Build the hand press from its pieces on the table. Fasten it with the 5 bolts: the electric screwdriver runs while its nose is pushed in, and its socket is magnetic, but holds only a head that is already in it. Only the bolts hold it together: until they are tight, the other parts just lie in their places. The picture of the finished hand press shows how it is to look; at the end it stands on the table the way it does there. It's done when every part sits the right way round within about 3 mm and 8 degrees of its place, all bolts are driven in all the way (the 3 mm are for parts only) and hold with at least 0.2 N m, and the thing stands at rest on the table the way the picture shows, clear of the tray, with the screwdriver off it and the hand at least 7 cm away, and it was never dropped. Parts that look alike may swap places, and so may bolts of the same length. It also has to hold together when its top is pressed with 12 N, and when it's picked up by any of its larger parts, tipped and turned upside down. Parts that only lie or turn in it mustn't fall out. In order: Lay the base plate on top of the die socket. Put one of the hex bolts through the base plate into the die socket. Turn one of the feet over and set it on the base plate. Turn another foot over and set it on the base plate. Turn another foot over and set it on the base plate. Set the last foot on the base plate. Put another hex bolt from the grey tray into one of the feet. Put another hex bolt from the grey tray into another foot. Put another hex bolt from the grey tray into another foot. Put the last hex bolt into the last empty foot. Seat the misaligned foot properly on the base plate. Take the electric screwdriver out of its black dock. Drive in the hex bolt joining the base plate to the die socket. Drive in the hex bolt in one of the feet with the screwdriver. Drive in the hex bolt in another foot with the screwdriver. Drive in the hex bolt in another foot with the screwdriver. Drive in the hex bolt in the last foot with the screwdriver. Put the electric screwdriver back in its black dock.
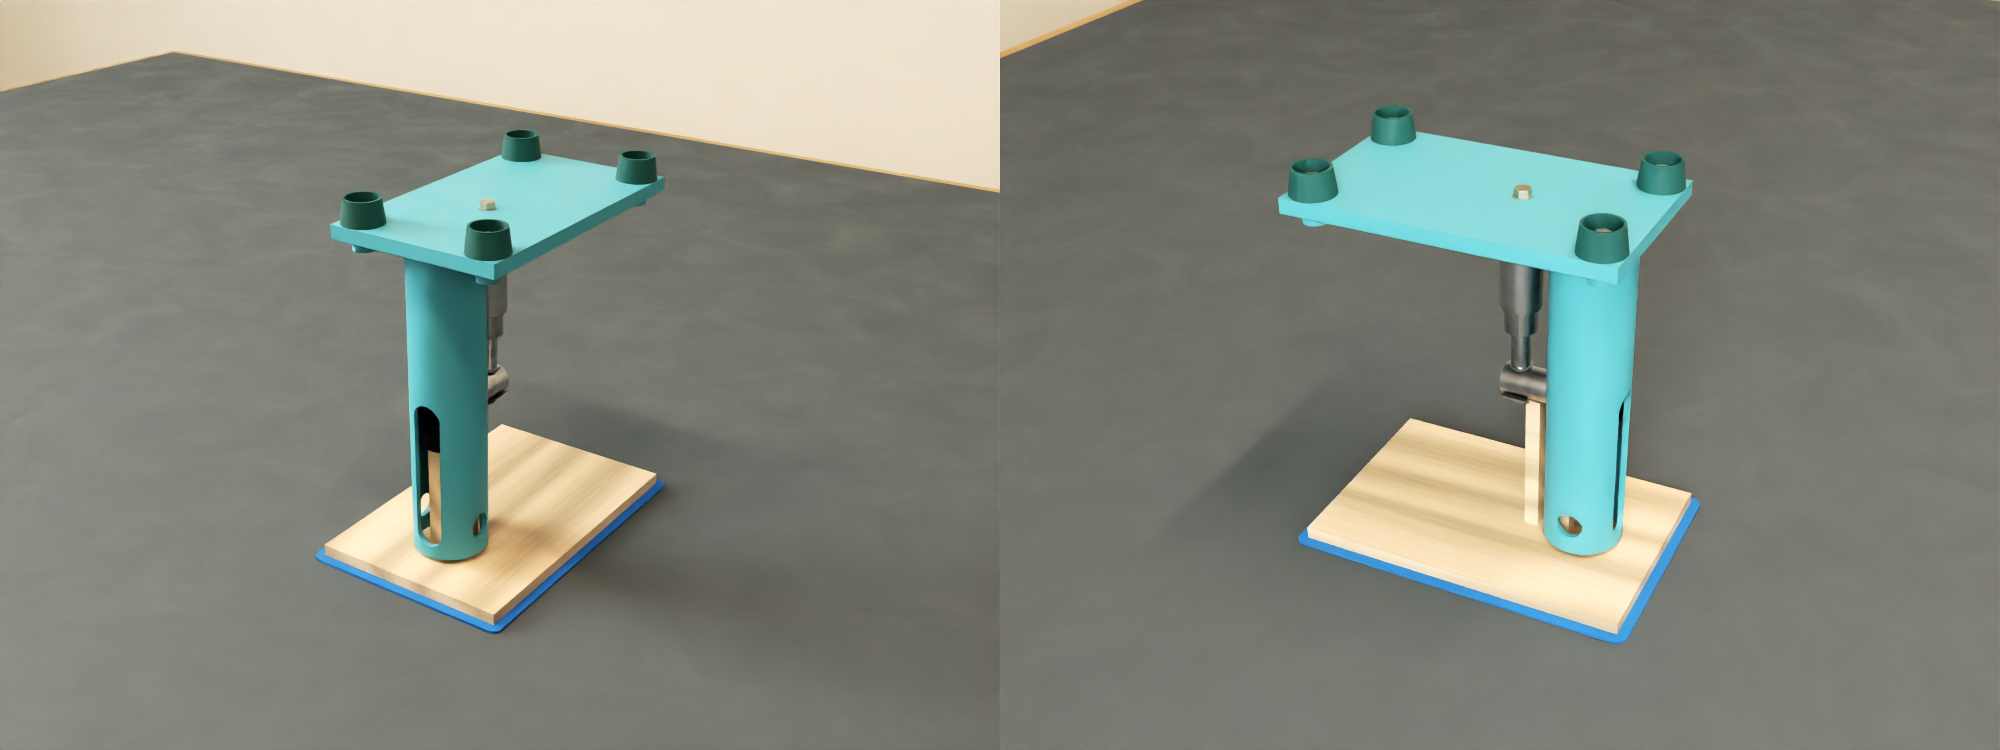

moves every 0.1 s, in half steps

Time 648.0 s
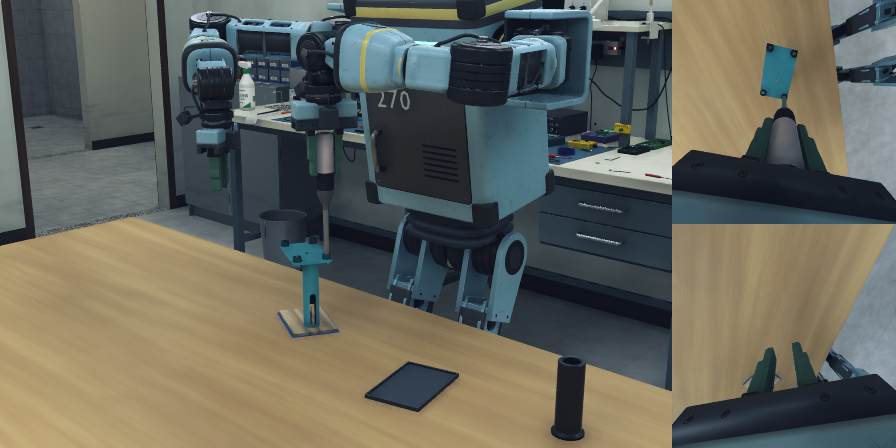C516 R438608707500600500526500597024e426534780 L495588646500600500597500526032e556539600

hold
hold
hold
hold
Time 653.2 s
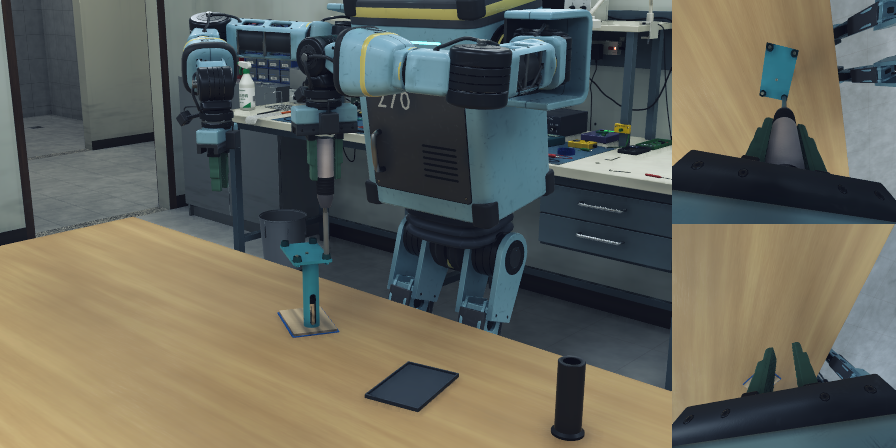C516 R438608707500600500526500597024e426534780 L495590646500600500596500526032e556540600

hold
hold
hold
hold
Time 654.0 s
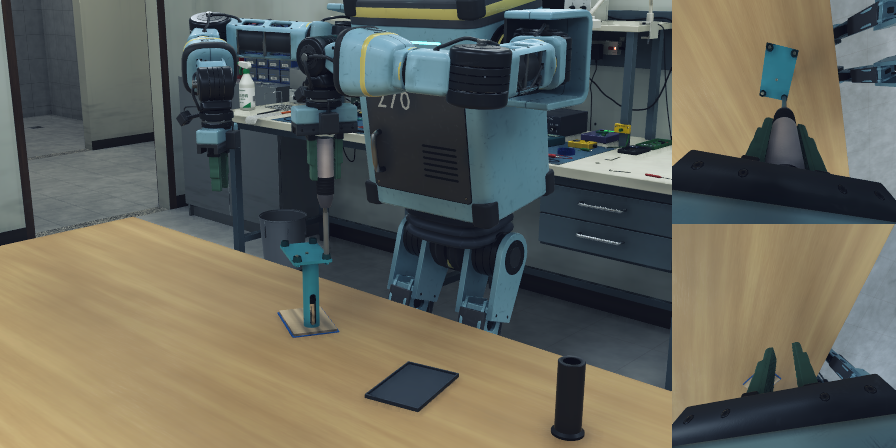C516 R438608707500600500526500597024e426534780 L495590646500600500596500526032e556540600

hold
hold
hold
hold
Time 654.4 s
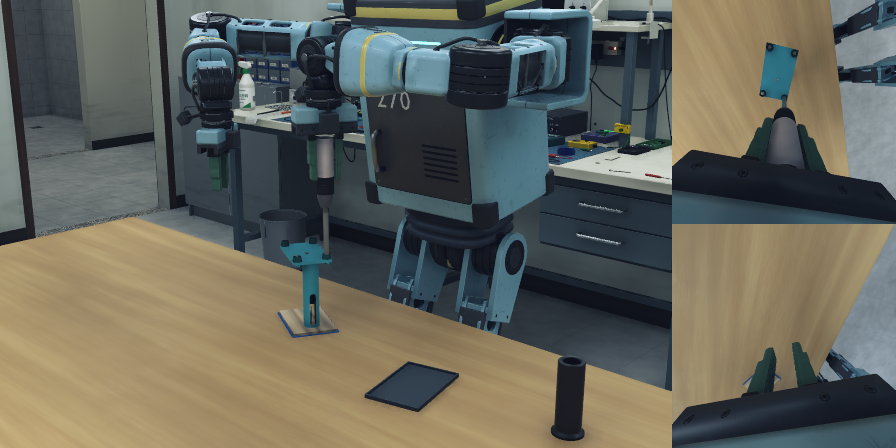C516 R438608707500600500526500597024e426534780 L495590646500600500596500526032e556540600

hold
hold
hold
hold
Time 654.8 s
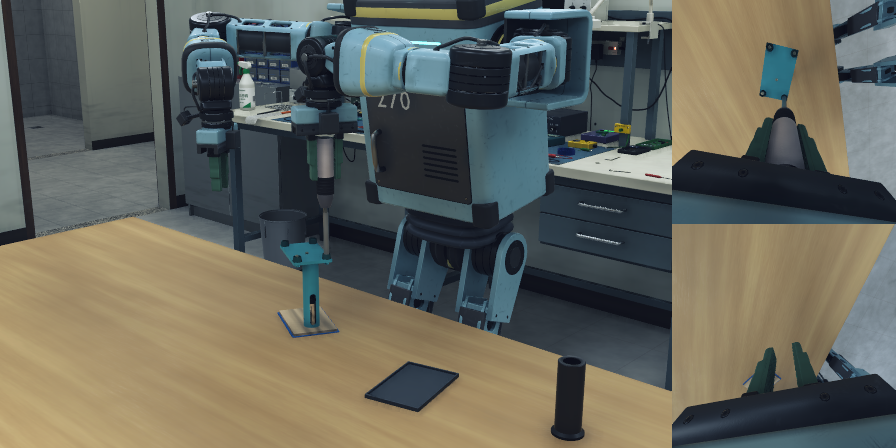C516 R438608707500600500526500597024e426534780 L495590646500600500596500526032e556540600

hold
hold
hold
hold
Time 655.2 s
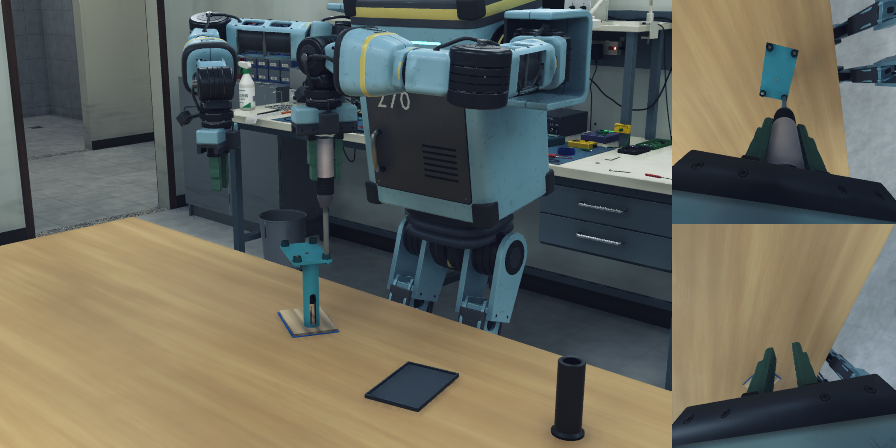C516 R438608707500600500526500597024e426534780 L495590646500600500597500526032e556540600

hold
hold
hold
hold
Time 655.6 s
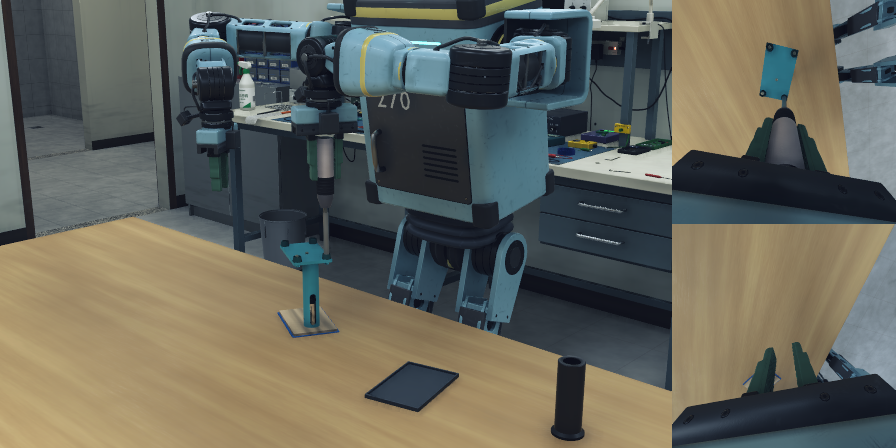C516 R438608707500600500526500597024e426534780 L495590646500600500597500526032e556540600

hold
hold
hold
hold
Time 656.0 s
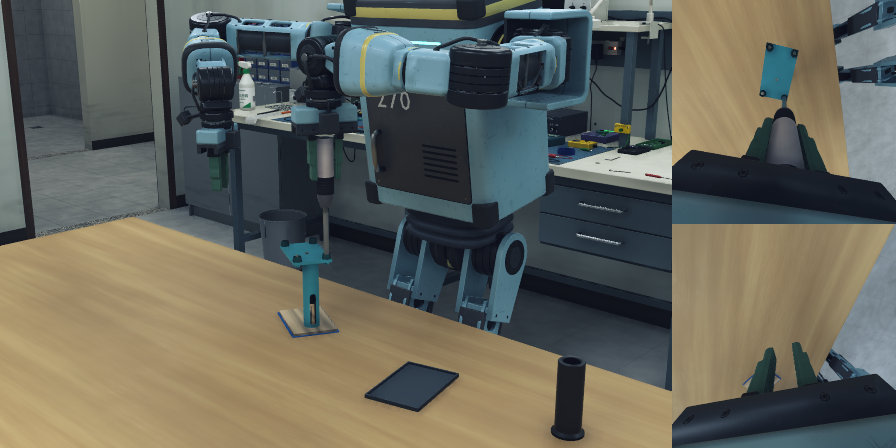C516 R438608707500600500526500597024e426534780 L495590646500600500597500526032e556540600

hold
hold
hold
hold
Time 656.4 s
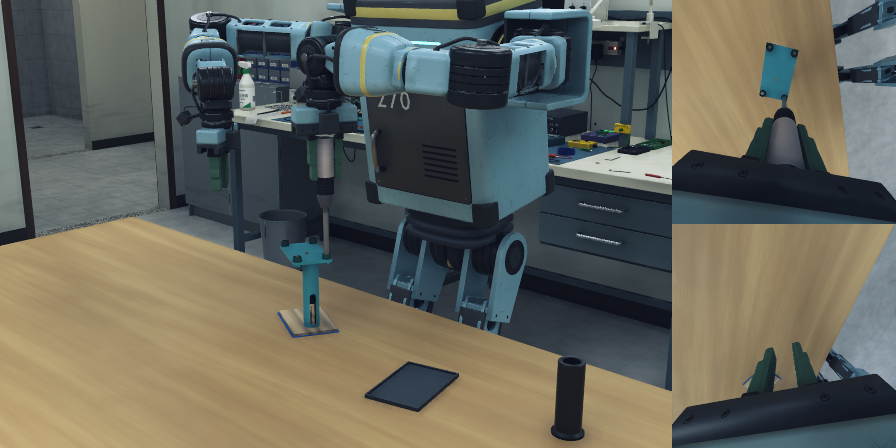C516 R438608707500600500526500597024e426534780 L495590646500600500597500526032e556540600

hold
L501500498
L501490498
L501480498
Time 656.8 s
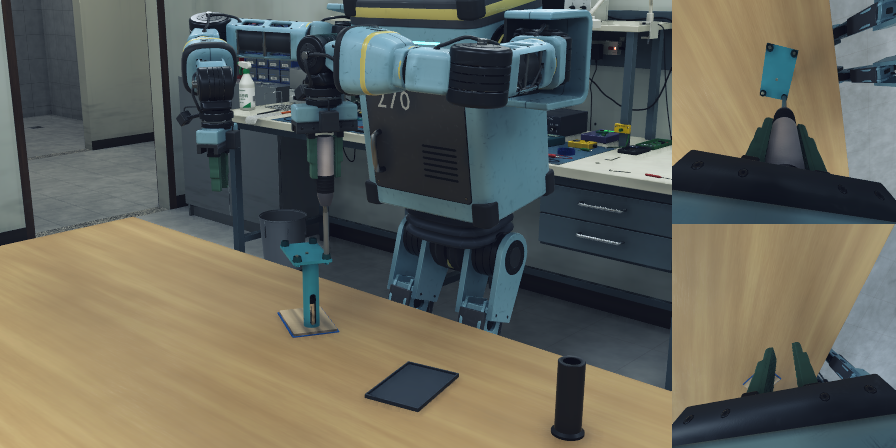C516 R438609707500600500526500597024e426534780 L495589646500600500597500526032e556539600

L498468499
L491462495
L480468493
L463482482
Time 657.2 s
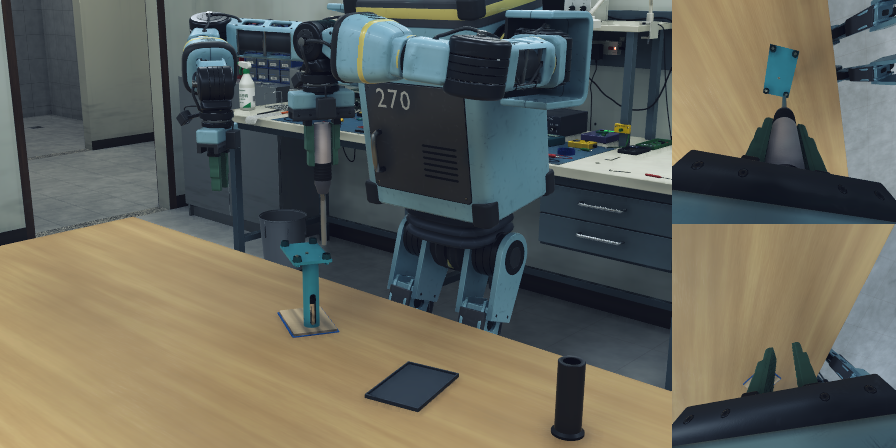C516 R438608707500600500526500597024e426534781 L493583646501600499597500526032e555536601

L450496474
L451506475
L460508480
L477506490
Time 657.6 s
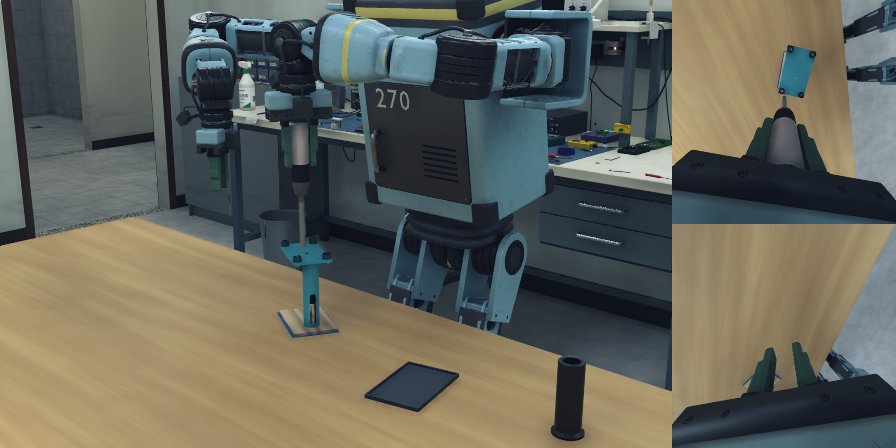C516 R438608707500600500526500597024e426534780 L483583640501600500597499526032e550536604

hold
L500500500
hold
hold
hold
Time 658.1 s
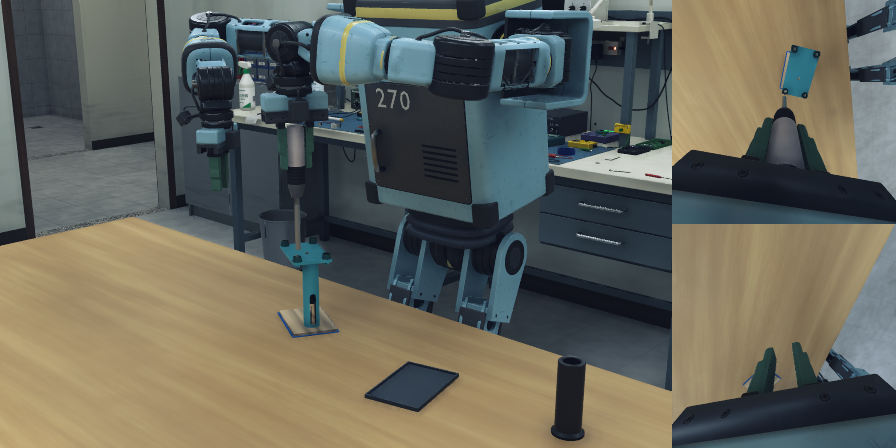C516 R438608707500600500526500597024e426534781 L482584640501600499597500526032e549537604

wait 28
L500500503
L498502506
L497506510
L496508512
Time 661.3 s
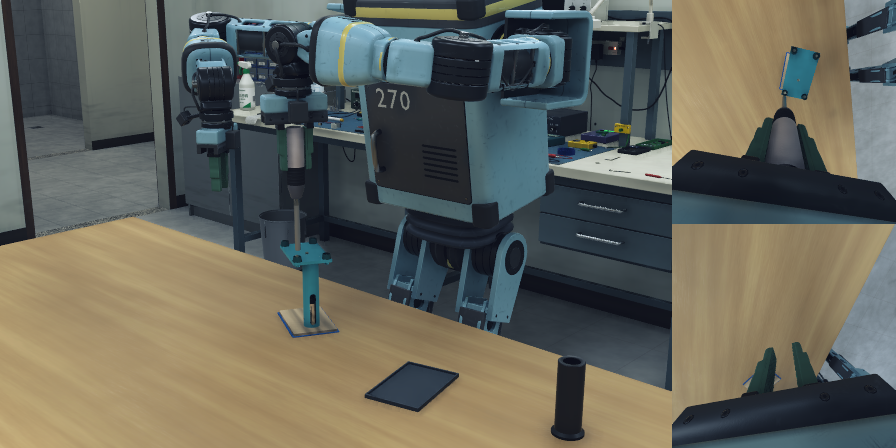C516 R438608707500600500526500597024e426534780 L482584641501600500597500526032e549537605

L498510509
L499510504
L499508502
L499504502
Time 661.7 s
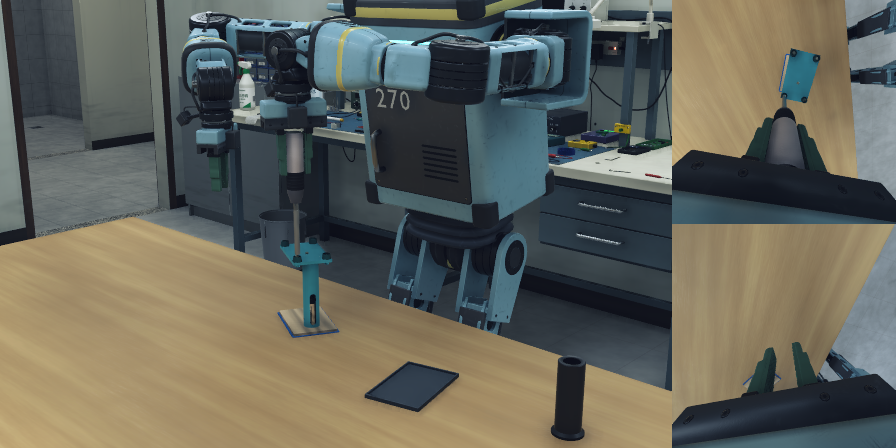C516 R438608707500600500526500597024e426534780 L481587642501600499597500526032e548538605

L500502500
L500502500
hold
hold
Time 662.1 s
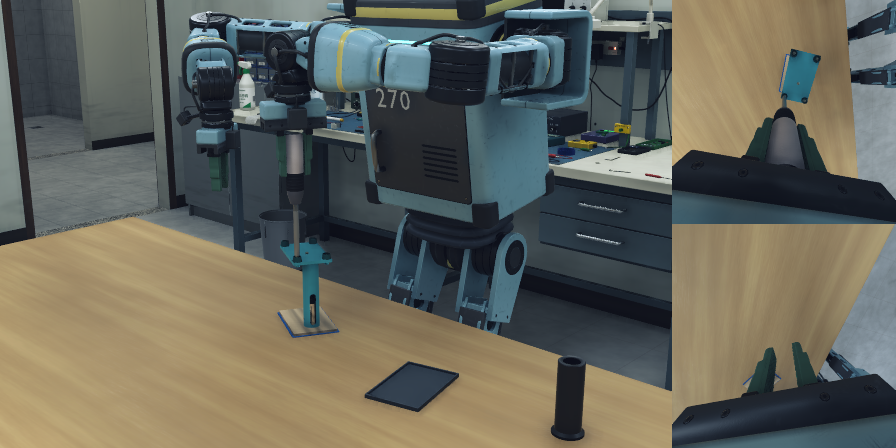C516 R438608707500600500526500597024e426534781 L481587642501600500597500526032e548539605

hold
hold
hold
hold
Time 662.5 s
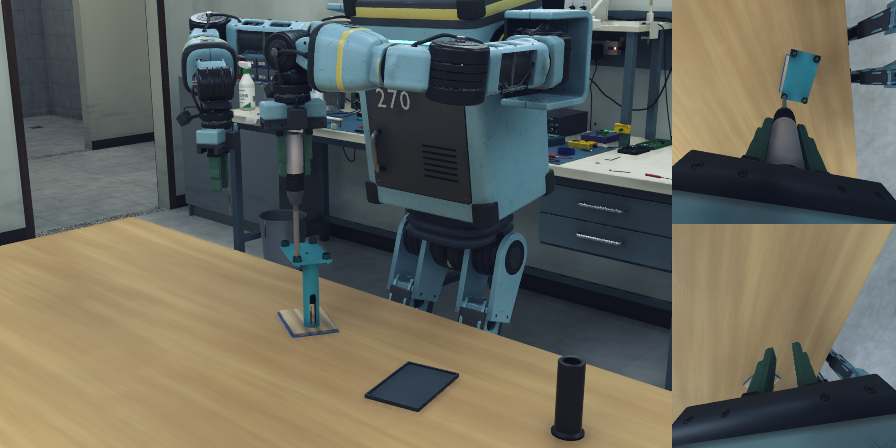C516 R438609707500600500526500597024e426534780 L481587642501600500597500526032e548539605

hold
L500500500
hold
hold
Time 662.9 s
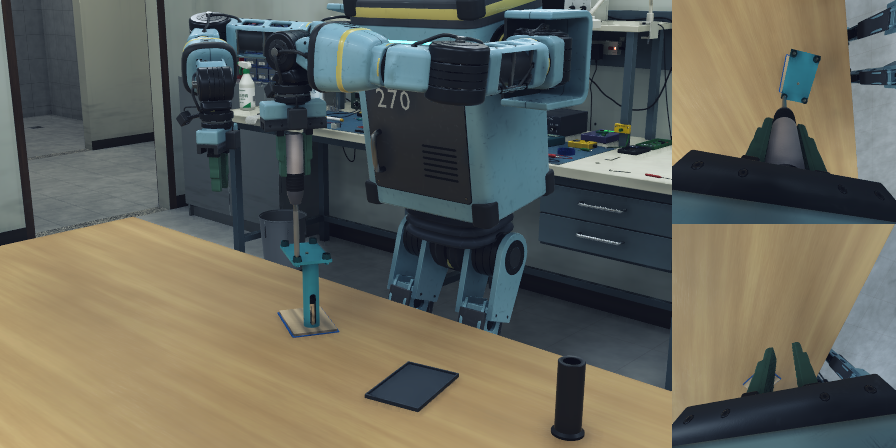C516 R438609707500600500526500597024e426534780 L481587642501600500597500526032e548539605

L500498503
hold
hold
L500498503
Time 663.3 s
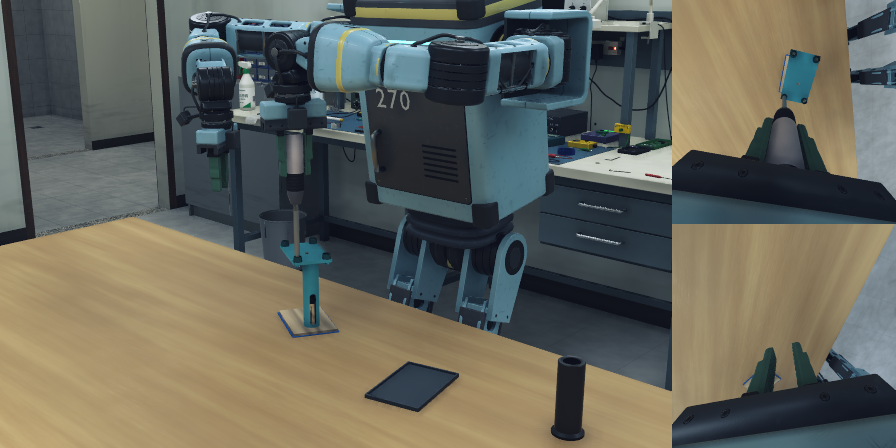C516 R438608707500600500526500597024e426534780 L481587643501600500597500526032e548539605

hold
hold
L500500500500504500500
L500500500500518500500
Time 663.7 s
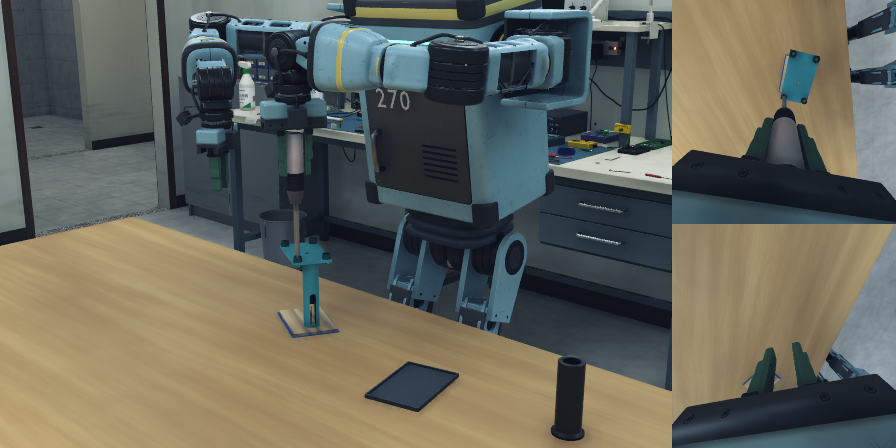C516 R438608707500600500526500597024e426534781 L481587643501600499597500525032e548539605

L500500500503532500500
L500500500503538500500
L500500500500538500500
L500498500499536502500
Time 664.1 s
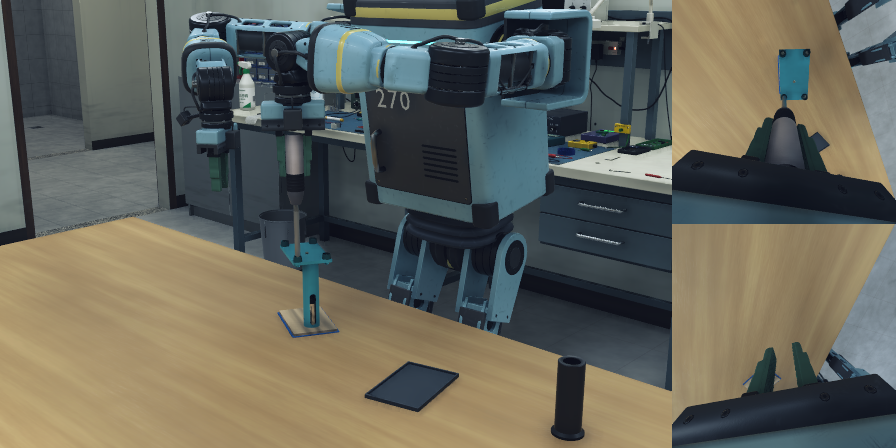C516 R438608707500600500526500597024e426534780 L481588643500600500600500499032e548539605

L499498502500536500500e500494500
L498498499500536500500
L498498499500536500500
L500498500500536500500
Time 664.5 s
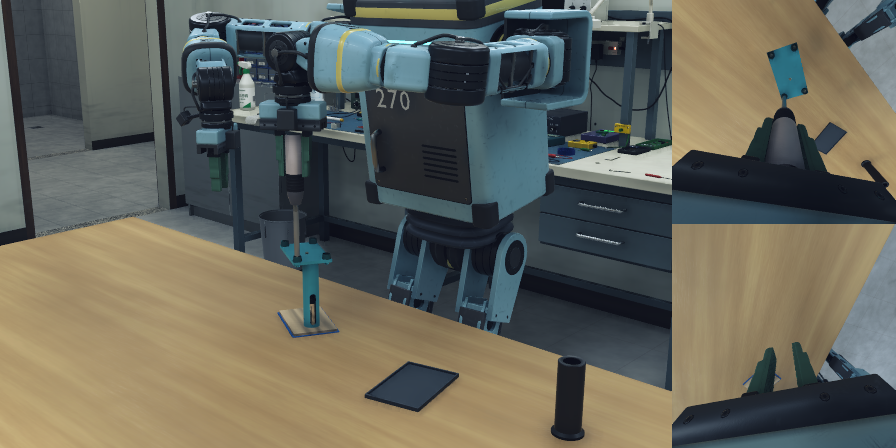C516 R438608707500600500526500597024e426534780 L481588643500600500596500472032e548539605

L500498500500528500500
L500500500500500500500
L501500498500474500500
L501498498500464500500
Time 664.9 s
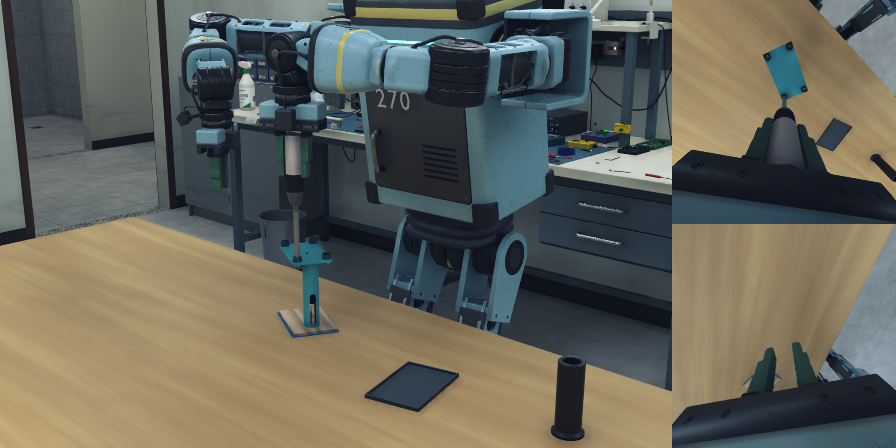C516 R438608707500600500526500597024e426534780 L481588643500600500595500470032e548539605

L500498497500462500500
L500498497500462500500e500492500
L501498498500464500500
L501498498500464500500
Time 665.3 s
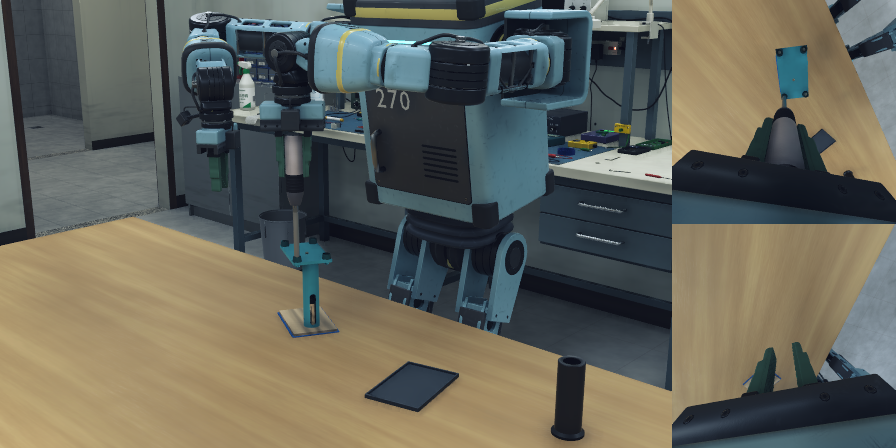C516 R438608707500600500526500597024e426534781 L481588642500600500600500497032e548539605

L501498498500464500500
L501498498500464500500
L500498500500468500500
L499500502500482500500
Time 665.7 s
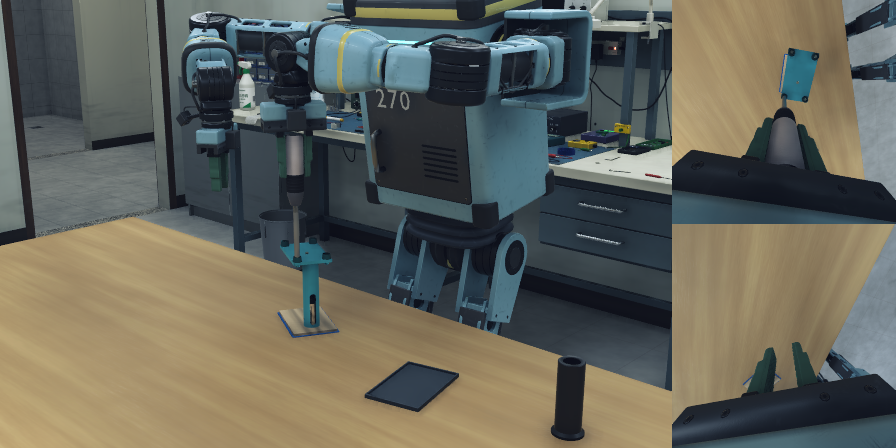C516 R438608707500600500526500597024e426534781 L481588642500600500597500523032e548539605

L500498503500494500500
L500498503
hold
L500500500
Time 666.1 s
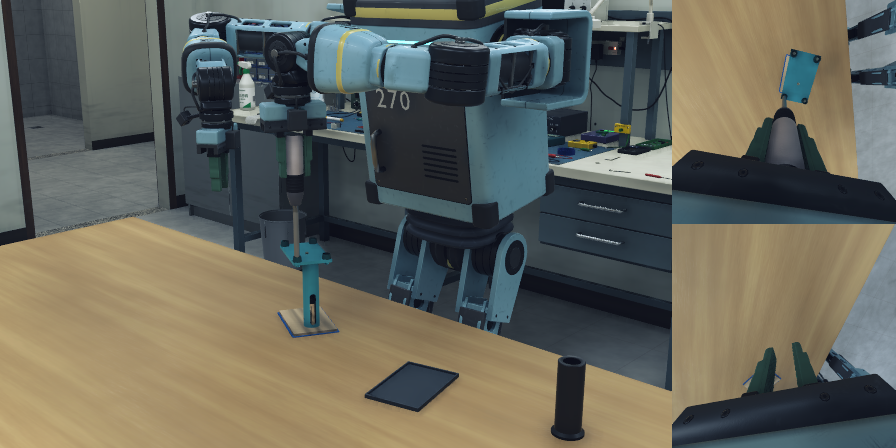C516 R438608707500600500526500597024e426534781 L481588642501600500597500526032e548539605

hold
L500502500
hold
hold
hold
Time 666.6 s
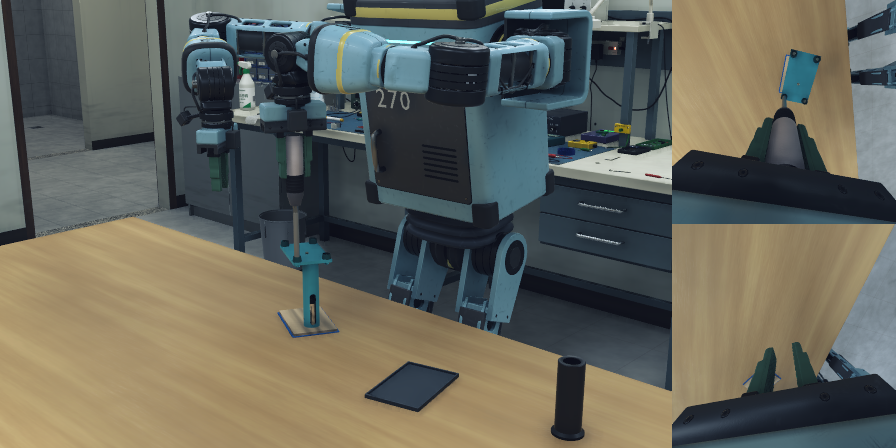C516 R438608707500600500526500597024e426534780 L481588642501600500597499526032e548539605

hold
hold
hold
hold
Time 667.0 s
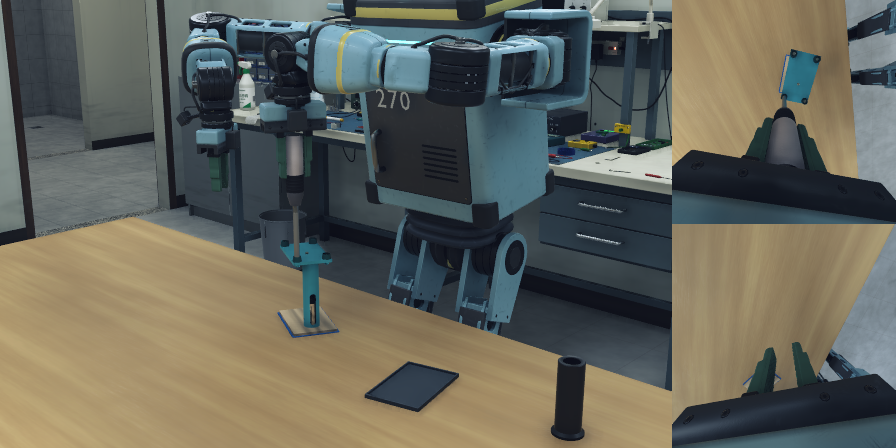C516 R438609707500600500526500597024e426534780 L481588642501600500597499526032e548539605

hold
hold
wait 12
L501500498
L501500496
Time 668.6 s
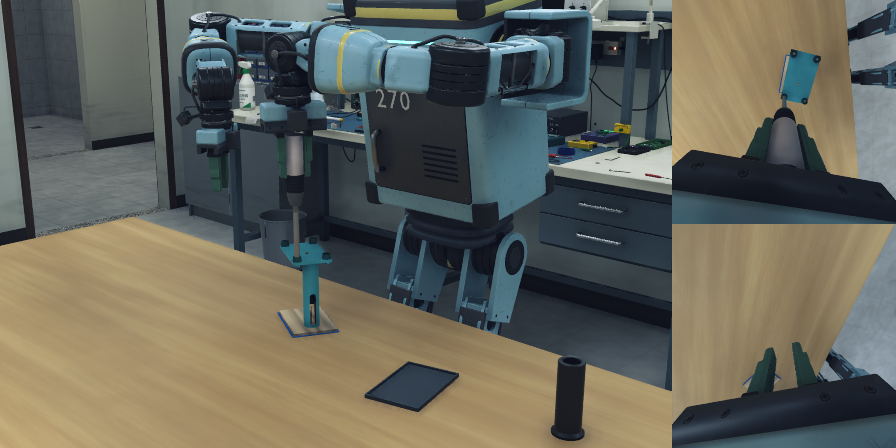C516 R438609707500600500526500597024e426534781 L481588642500600500597500526032e548539605

hold
L501500498
L502500504
L501500506
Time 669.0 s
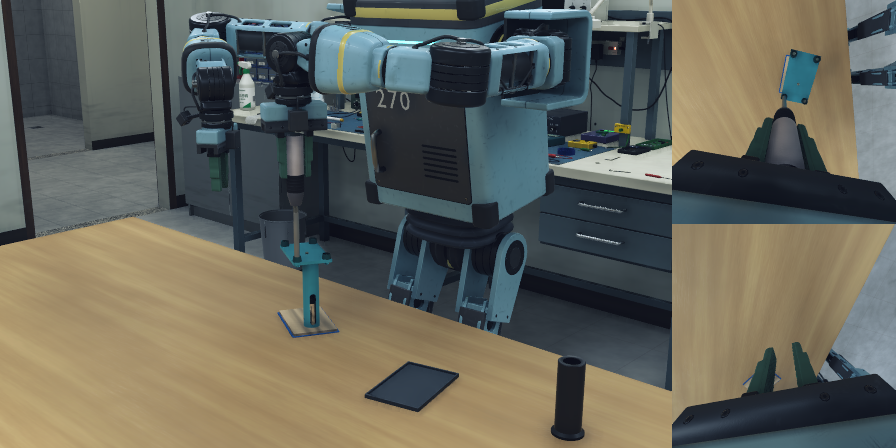C516 R438608707500600500526500597024e426534781 L481588642500600500597500526032e548539605

L499500504498500499500
L497500500
L497500498
L496500495
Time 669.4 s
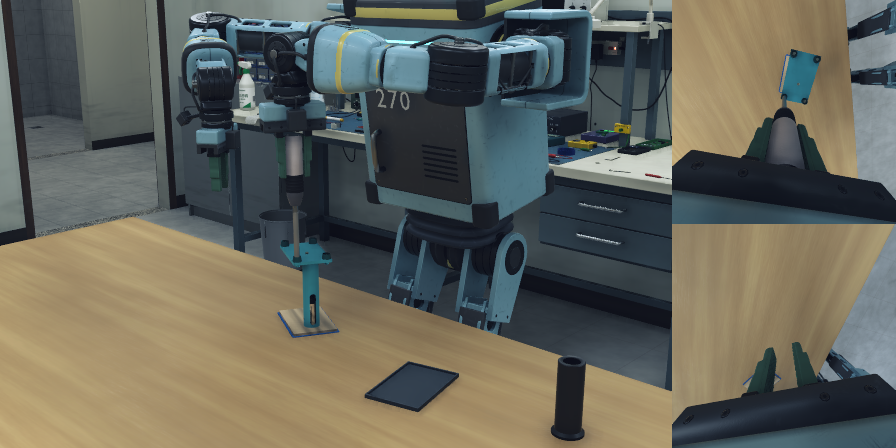C516 R438608707500600500526500597024e426534781 L481588642501600500597499526032e548539605

L498500496
L502500497
L506500499
L507500500
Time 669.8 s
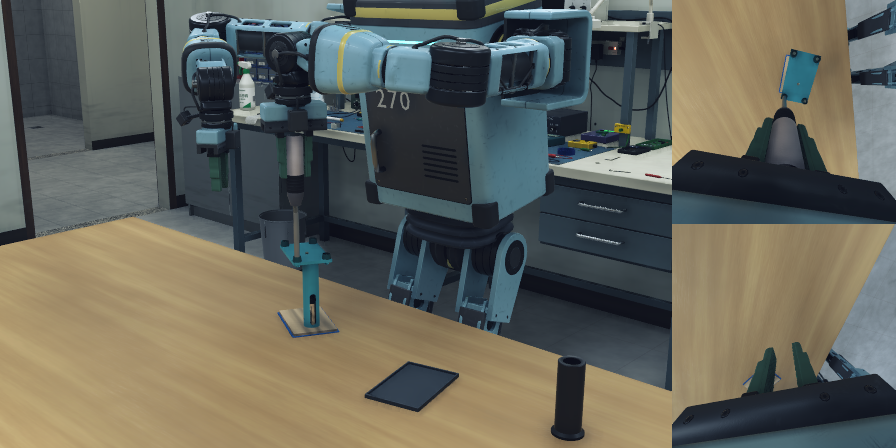C516 R438608707500600500526500597024e426534781 L481588642500600500597500526032e548539605

L504500501
L499500502
L496500502
L493500502
